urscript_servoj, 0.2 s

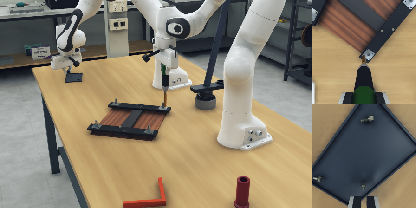R joints -20 38 -17 115 21 30 12, 533 -723 33, 0 0 -100, 89 45 0, 7. L joints 38 -21 30 158 13 41 56, 219 13 217, 3 0 -100, 0 -100 0, 30. Camera 908 1616 789, -34 -86 -39, -93 38 -1
servoj([-0.3409, 0.6677, -0.2979, 1.9997, 0.3740, 0.5301, 0.2052]) # right
rq_move(231) # right
servoj([0.6584, -0.3682, 0.5267, 2.7500, 0.2285, 0.7120, 0.9846]) # left
rq_move(161) # left

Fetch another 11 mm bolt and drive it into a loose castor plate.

rq_move(227) # right
servoj([0.6562, -0.3595, 0.5300, 2.7529, 0.2268, 0.7010, 0.9864]) # left
rq_move(254) # left
